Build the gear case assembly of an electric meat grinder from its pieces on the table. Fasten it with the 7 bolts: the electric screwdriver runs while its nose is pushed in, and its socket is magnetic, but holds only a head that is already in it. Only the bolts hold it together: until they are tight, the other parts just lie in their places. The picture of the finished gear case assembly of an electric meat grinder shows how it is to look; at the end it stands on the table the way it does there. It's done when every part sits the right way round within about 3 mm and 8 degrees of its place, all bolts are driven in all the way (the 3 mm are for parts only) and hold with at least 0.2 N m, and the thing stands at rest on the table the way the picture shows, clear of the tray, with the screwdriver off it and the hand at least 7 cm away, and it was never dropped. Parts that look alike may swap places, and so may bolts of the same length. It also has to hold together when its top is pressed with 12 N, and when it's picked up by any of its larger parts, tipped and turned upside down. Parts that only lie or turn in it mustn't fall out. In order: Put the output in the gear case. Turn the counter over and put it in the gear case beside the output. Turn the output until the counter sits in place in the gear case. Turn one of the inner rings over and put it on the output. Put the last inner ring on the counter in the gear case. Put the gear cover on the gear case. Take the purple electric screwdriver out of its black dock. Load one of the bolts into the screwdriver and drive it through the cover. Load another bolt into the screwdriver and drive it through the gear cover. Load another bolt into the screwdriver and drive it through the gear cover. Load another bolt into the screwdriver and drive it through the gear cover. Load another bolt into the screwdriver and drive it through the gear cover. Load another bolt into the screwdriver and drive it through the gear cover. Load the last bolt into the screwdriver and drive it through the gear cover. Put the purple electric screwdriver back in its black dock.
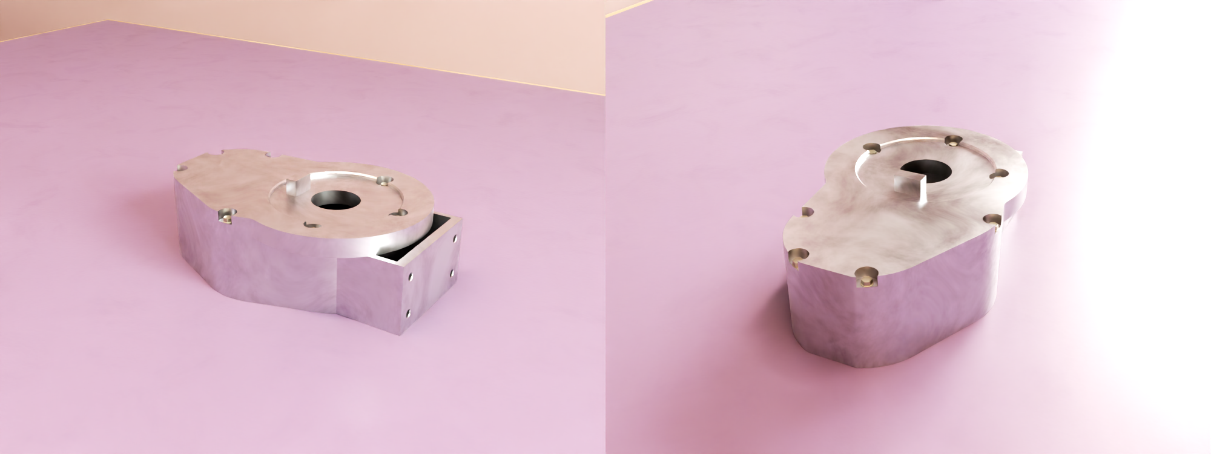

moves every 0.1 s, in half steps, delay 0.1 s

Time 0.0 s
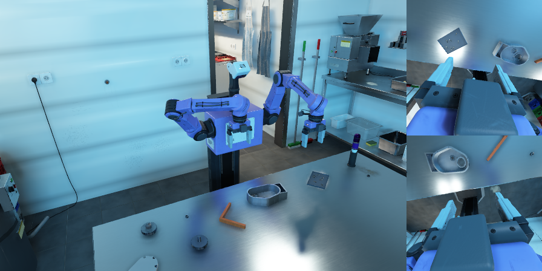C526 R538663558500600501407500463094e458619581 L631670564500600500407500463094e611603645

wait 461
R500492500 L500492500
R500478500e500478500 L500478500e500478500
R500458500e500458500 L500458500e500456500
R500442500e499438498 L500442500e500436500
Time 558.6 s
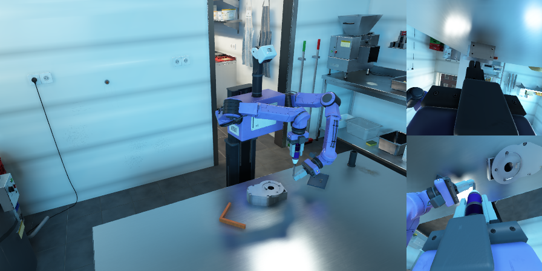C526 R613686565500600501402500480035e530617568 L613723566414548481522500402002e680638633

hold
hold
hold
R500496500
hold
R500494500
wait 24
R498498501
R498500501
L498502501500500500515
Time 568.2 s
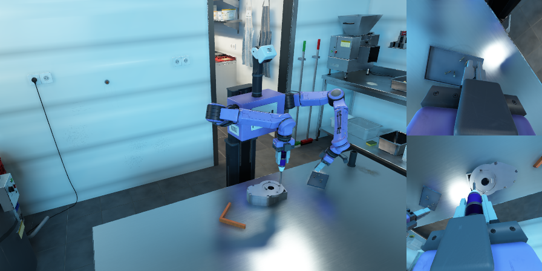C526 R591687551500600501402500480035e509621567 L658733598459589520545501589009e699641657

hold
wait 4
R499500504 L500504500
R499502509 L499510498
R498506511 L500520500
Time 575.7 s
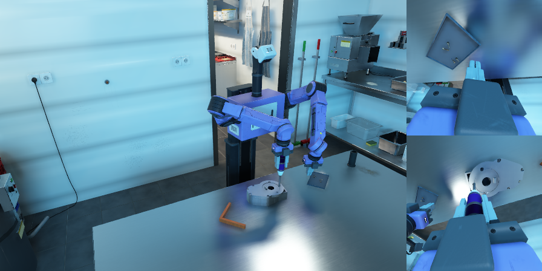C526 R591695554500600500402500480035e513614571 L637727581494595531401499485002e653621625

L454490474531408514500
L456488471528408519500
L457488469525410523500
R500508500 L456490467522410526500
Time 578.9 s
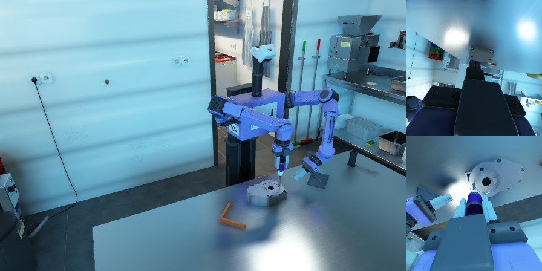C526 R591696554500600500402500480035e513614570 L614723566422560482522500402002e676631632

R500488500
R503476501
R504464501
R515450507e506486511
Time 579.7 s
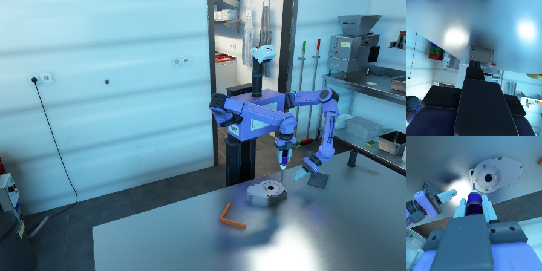C526 R597686556500600501402500479035e519609573 L614723566422560482522500402002e676631632

R582480538
R567484531
R547488523
R526492514
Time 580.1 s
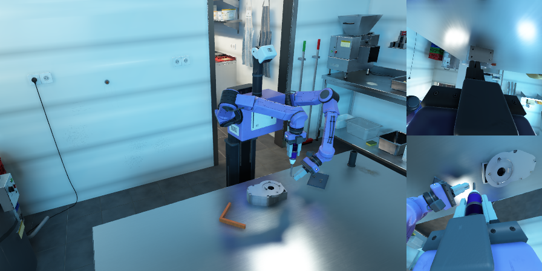C526 R610683562499600501402499478035e531607575 L614723566422560482522500402002e676631632

hold
hold
R500498500
hold
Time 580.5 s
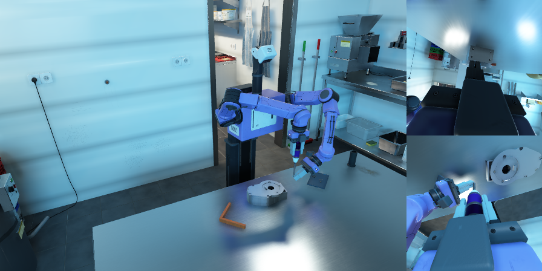C526 R613682563500600501402500478035e532607575 L614723566422560482522500402002e676631632

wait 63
R501500502500502500500
R500502506500510500500
R502506510500516500500
R500508513500518500500
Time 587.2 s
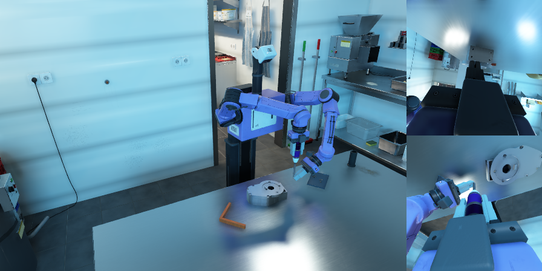C526 R613683563500600501401500483035e532607575 L614723566422560482522500402002e676631632

R500510513500516500500e502500499
R499508509
R499504503 L500498500
R499502498
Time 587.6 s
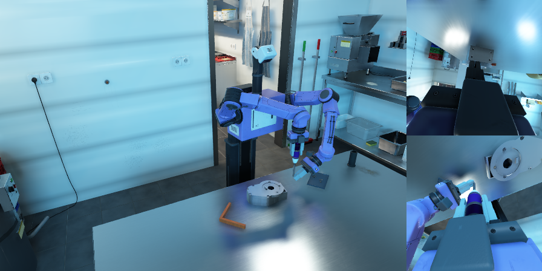C526 R613685565500600501401500490035e533607575 L614723566422560482522500402002e676631632

hold
R501500502
hold
R499498504
R497498503
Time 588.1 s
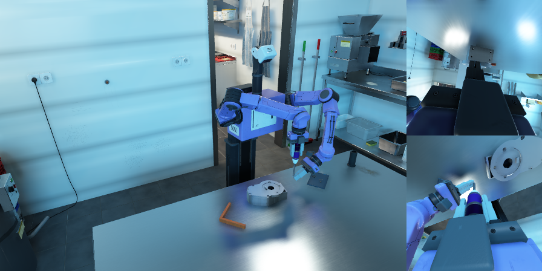C526 R613685565500600501401500490035e533607575 L614723566422560482522500402002e676631632

R496498499
R497498499500502500500
R501498497500504500500
R504498499500506500500
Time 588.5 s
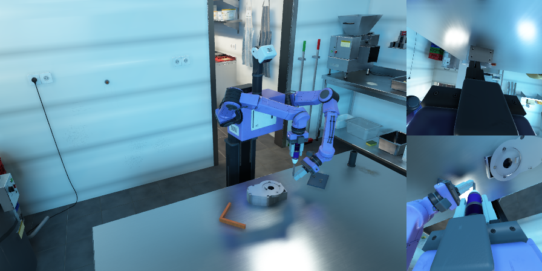C526 R612685565500600501400500490035e533607575 L614723566422560482522500402002e676631632

R503500501
R501500502500498500500
R499498503500492500500
R499498503500490500500
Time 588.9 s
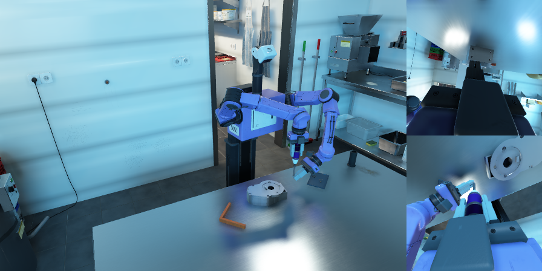C526 R613686565500600501400500491035e533607575 L614723566422560482522500402002e676631632

R498496501
hold
R500496500500502500500
R500496500500504500500
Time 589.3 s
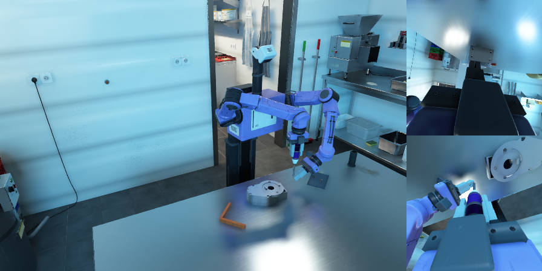C526 R613685565500600501401500488035e533607575 L614723566422560482522500402002e676631632

hold
hold
hold
hold
hold
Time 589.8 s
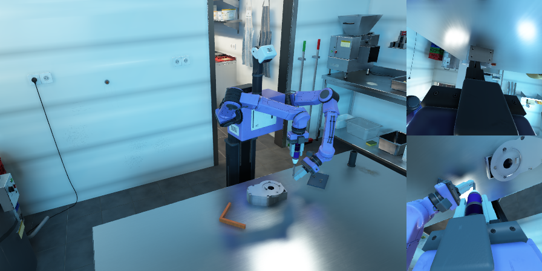C526 R613685565500600501401500490035e533607575 L614723566422560482522500402002e676631632

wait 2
R501498502
R499498503
hold
R498498501
R497498499
R499500498
R502500499
R503500501498504501500
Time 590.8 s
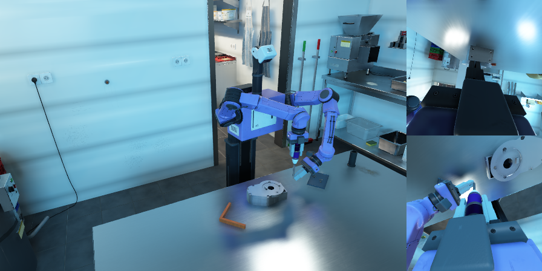C526 R613686565500600501401500490035e533607575 L614723566422560482522500403002e676631632

R501498504498506501500
hold
R497498503
R496498501500496500500
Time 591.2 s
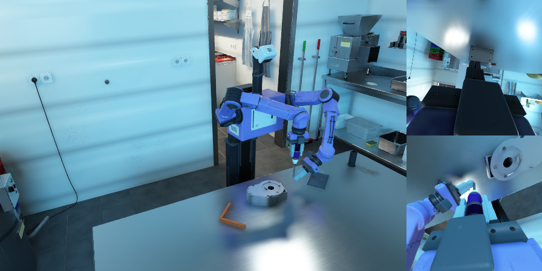C526 R613686565500600500400500492035e533606576 L614723566422560482522500402002e676631632

R497498499500490500500
hold
hold
hold
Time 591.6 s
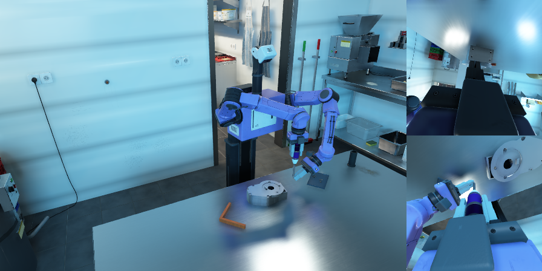C526 R613686565500600501401500488035e533607575 L614723566422560482522500402002e676631632

R500496500500504500500
hold
hold
R498498501498502501500
hold
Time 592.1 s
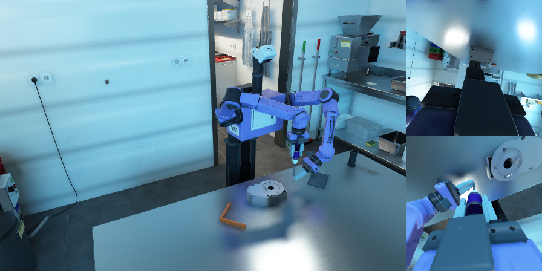C526 R613686565500600501401500490035e533606575 L614723566422560482522500403002e676631632

hold
hold
hold
R500498500
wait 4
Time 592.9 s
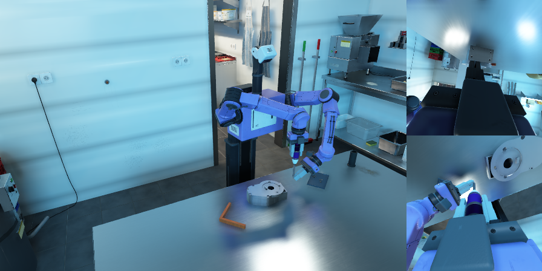C526 R613686565500600501400500490035e533606576 L614723566422560482522500403002e676631632

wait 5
R500498500498496501500
R500498500498490501500
R500498500498486501500
R498496501500484500500e495510491
R498496501500486500500
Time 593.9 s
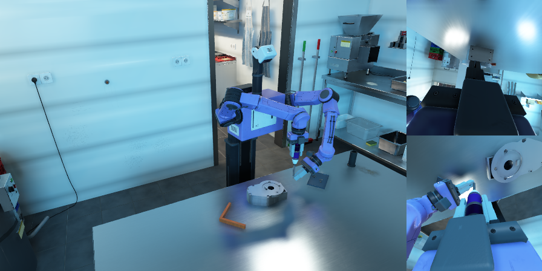C526 R613686565500600501401500483035e533607575 L614723566422559482522500403002e676631632

R500496500
hold
hold
hold
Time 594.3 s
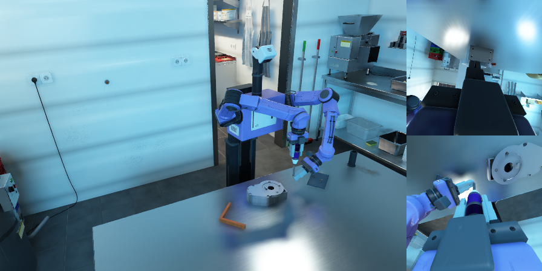C526 R613686565500600501402500480035e532608574 L614723566422559482522500403002e676631632

hold
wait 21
R500500500
R500502500
hold
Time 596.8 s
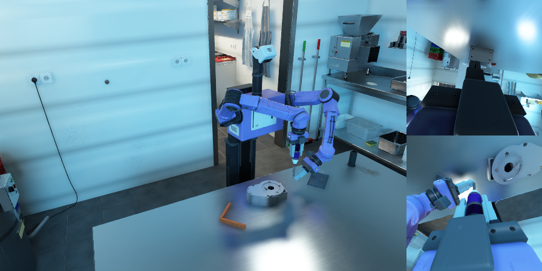C526 R613686565500600501402500480035e533608574 L614723566422560482522500403002e676631632

L498500501500500500515
L498500501500500500506
hold
hold
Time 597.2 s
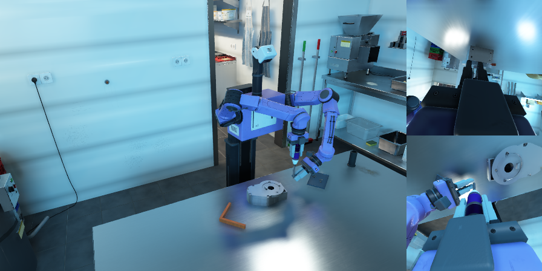C526 R613686565500600501402500480035e533608574 L614723566422560482522500403005e676631632

L503500501
L511500502
L524500506500504500500
L536500512499512496500
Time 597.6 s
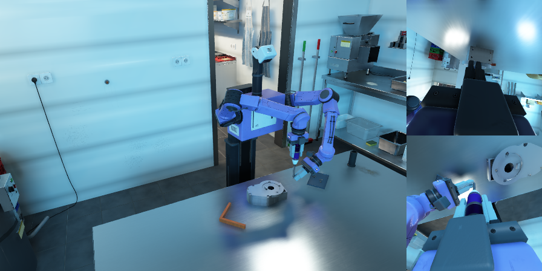C526 R613686565500600501402500480035e533608574 L615724566422560483522500402005e677631633

R498496501 L542500517499526492500
R496492499 L542502521500546487500
R488490490 L538504522499564481500
R473490478 L537506525498580477500
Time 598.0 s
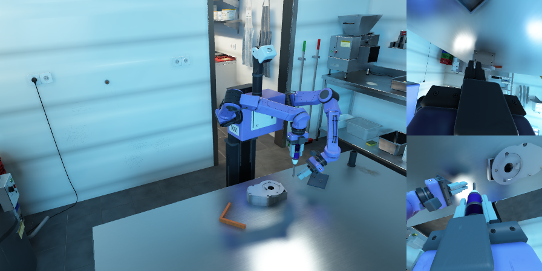C526 R612686564500600500402500480035e532608574 L622724569424564500499498400005e674631631

R455492463 L534504524495588474500
R434492447e436512489 L534504524492592473500
R419494436 L535504521489594474500
R410498428 L537504520487594475500
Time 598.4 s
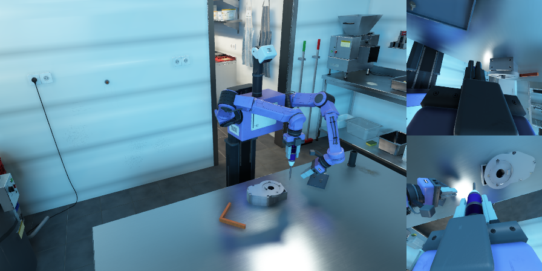C526 R602685556501600500402501480035e522609573 L628725573443576532449498414005e664634624

R407500425e423524494 L537506519484594478500
R408498427 L538504516481594482500
R408496429 L538502512477594485500
R413498430e434528501 L538502510476594487500
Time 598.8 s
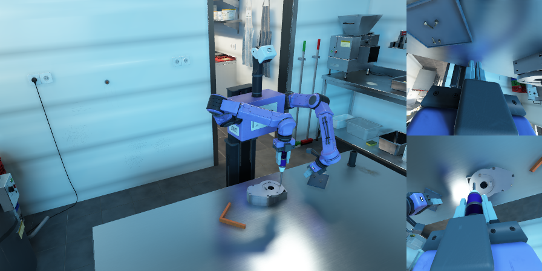C526 R587685544501600501402501479035e509613572 L635726576475585546411499455005e656633621

R420502433 L537502508474594492500
R432506442 L534502507475594496500
R448508457 L535502502474594499500
R466506472 L532502501474594503500
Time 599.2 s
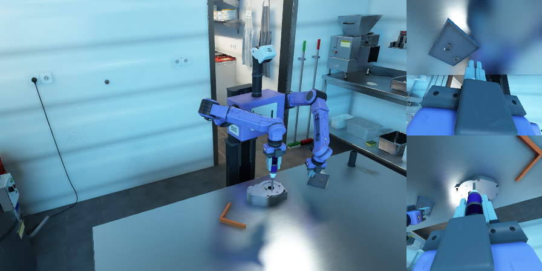C526 R574686533501600501402501479035e501618572 L641726577502592538400499509005e654626623

R481504483 L530502502473594508500
L529500502474592511500e546464534
L527500503478592515500
L524500502479592518500
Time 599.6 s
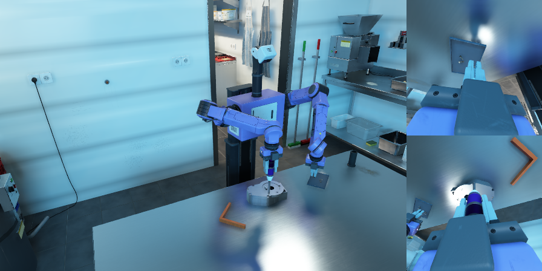C526 R571687531500600500402501479035e499618572 L646727578513597519420499561005e661620629

L524500502482594519500
L522498503485594523500e584510548
L519498506487592524500
L518500508492592524500
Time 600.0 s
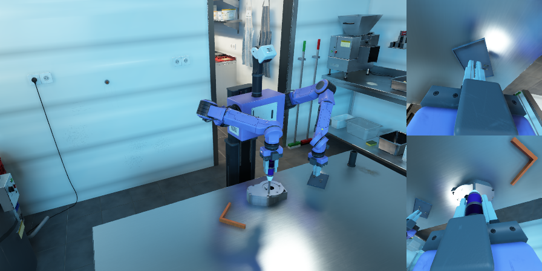C526 R572687531500600500402501479035e499619572 L650727578506600503465499594005e674620636

L518500508494592525500
L518500508499592526500e575560541
L519502510503592526500
L519504512508592527500
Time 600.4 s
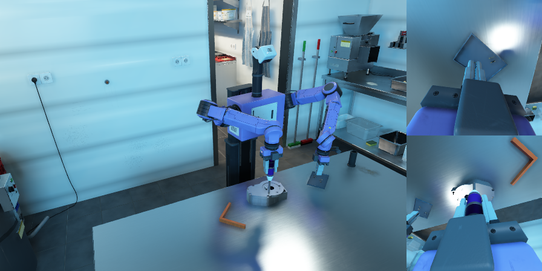C526 R572687531500600500402501479035e499619572 L654727579492600502520499598005e687629644

L516506513510594526500
L513510512513594523500
L506514511516594522500
L503520509519592518500e482554462
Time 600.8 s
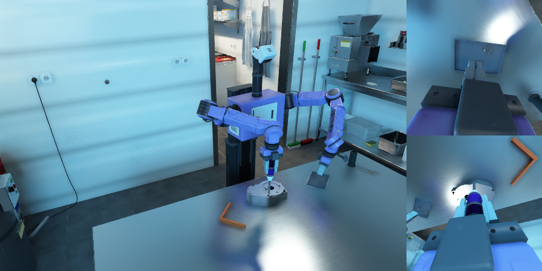C526 R572687531500600500402500479035e499619572 L656728581483597517569499573005e690639643

Re499504498 L502522510521590516500
L503522509520584514500
L503518509519572510500
L502512506513552506500
